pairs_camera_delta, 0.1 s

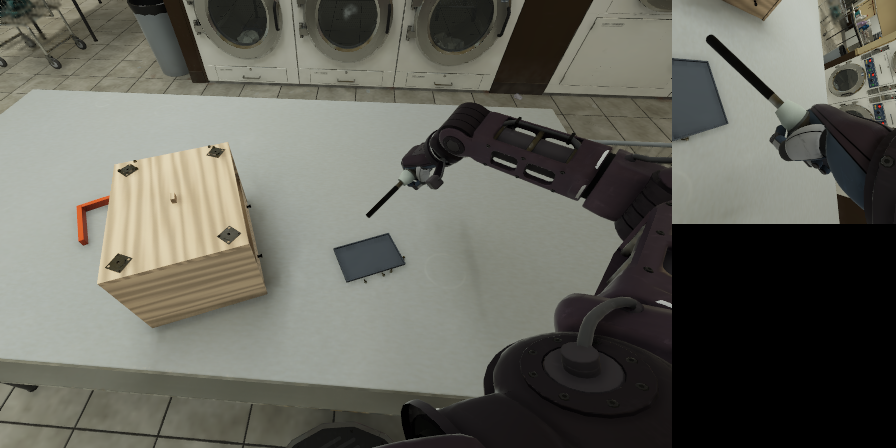R 181 -85 676, 33 52 79, -68 -45 58, 0, tips 30 53 86, 17 30 59, 5 29 59, -7 26 55, -18 25 53. Base. Head -26 51. Camera 648, 0 -62 -78

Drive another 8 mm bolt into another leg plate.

position x=+36 y=+29 z=+18 rotation rx=-3.0 ry=+5.3 rz=+4.2 thumb thumb_x=-1 thumb_y=+2 thumb_z=-1 index index_x=+1 index_y=+9 index_z=-12 middle middle_x=-1 middle_y=+9 middle_z=-9 ring ring_x=-1 ring_y=+10 ring_z=-9 little little_x=+0 little_y=+9 little_z=-14 | base forward=+0 left=+0 turn_left=+0.0 | head pan=+0.1 tilt=+0.0
